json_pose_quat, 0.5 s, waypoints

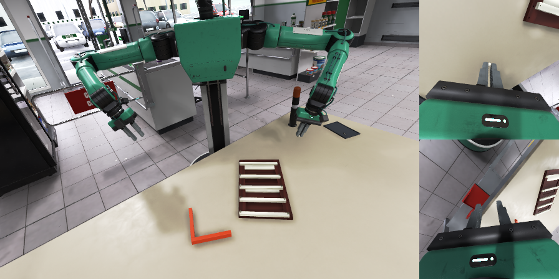R 483 -357 190, 0 41 -91, 0 91 41, 33. L 445 387 92, -9 -26 -96, -14 -95 27, 6. Base. Camera 1260 6 643, -84 -5 -55, 1 99 -11
{"right": {"position": [0.483, -0.357, 0.190], "rotation": [0.001, 0.002, 0.978, 0.210], "gripper": 0.033}, "left": {"position": [0.445, 0.387, 0.092], "rotation": [0.133, 0.988, -0.075, -0.036], "gripper": 0.006}, "base": [0.000, 0.000, 0.000]}

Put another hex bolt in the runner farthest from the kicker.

{"right": {"rotation": [0.002, 0.002, 0.977, 0.211]}, "left": {"position": [0.498, 0.196, 0.097], "rotation": [0.112, 0.960, -0.179, 0.182], "gripper": 0.004}}
